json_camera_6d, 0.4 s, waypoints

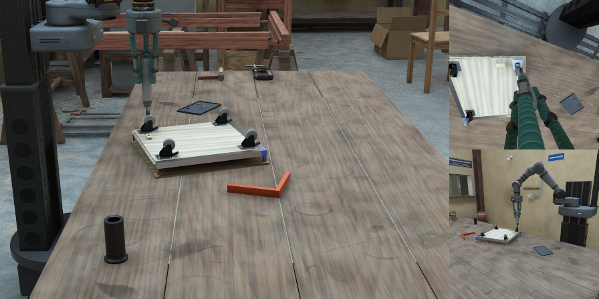R -230 -210 1973, 0 94 34, -88 -16 45, 33. Base. Camera 649, -1 -94 -33
{"arm": {"position": [-0.230, -0.210, 1.973], "rotation": [-0.483, 0.294, -0.825, -0.876, -0.163, 0.455], "gripper": 0.033}, "base": [0.000, 0.000, 0.000]}

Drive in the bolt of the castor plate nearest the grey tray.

{"arm": {"position": [-0.230, -0.267, 1.954], "rotation": [-0.483, 0.291, -0.826, -0.876, -0.163, 0.454], "gripper": 0.019}, "base": [0.000, 0.000, 0.000]}
